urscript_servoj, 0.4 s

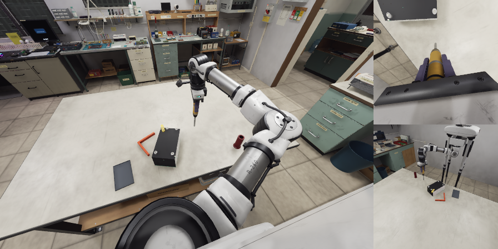R joints 70 97 -81 91 -83 99 -57, 738 -225 287, 0 0 -100, 98 -20 0, 30. Torso joints 683. Base. Head -17 47. Camera 247 -24 715, 66 -20 -73, -29 -96 0
servoj([1.2215, 1.6856, -1.4129, 1.5801, -1.4509, 1.7291, -0.9892])
rq_move(186)
set_torso([0.683])
set_base([0.000, 0.000, 0.0000])
set_head([-0.2980, 0.8126])

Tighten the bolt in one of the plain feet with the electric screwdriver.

servoj([1.0493, 1.6758, -1.4452, 1.5570, -1.4718, 1.6971, -1.0175])
rq_move(253)
set_head([-0.2961, 0.8127])
